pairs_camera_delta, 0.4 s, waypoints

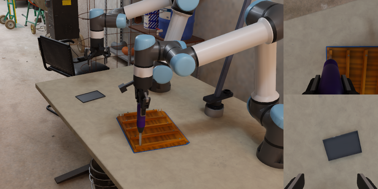R -250 -178 1733, -4 90 42, -92 14 -38, 84. L -1 56 1247, -4 90 44, -31 -43 85, 36. Camera 1547, 4 -90 -43

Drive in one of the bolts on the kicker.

R: position x=+0 y=+0 z=+0 | L: position x=+1 y=-1 z=-1 rotation rx=-0.6 ry=+0.0 rz=-0.1 grip=-10
